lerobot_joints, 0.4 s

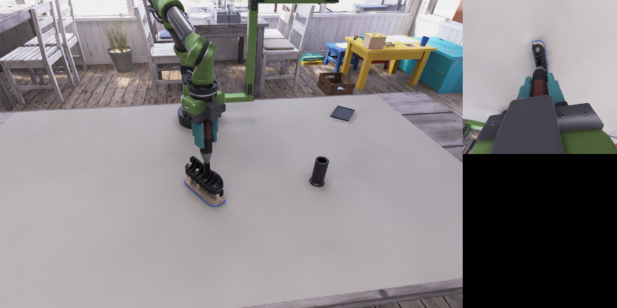R joints 33 31 50 85 -51 89 -42, 451 9 196, 0 0 -100, 57 -82 0, 31. Camera 1067 -12 604, -80 11 -60, 13 99 1
{"j1.pos": 33.3, "j2.pos": 31.3, "j3.pos": 50.0, "j4.pos": 85.4, "j5.pos": -50.6, "j6.pos": 88.9, "j7.pos": -42.0, "grip.pos": 33}

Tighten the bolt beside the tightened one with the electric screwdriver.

{"j1.pos": 33.4, "j2.pos": 31.7, "j3.pos": 49.9, "j4.pos": 86.3, "j5.pos": -50.4, "j6.pos": 87.5, "j7.pos": -41.2, "grip.pos": 0}
